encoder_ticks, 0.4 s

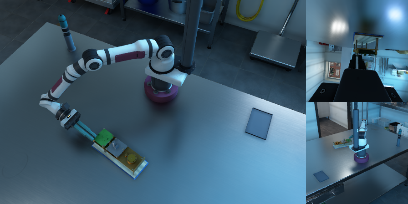R joints 43 78 56 7 125 -6, 412 -130 76, 12 94 -32, -99 13 1, 6. Camera 804 348 1128, -52 -25 -82, -44 90 0
2540,2933,2680,2133,3474,1975,6

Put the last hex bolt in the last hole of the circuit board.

2540,2939,2675,2134,3471,1975,0
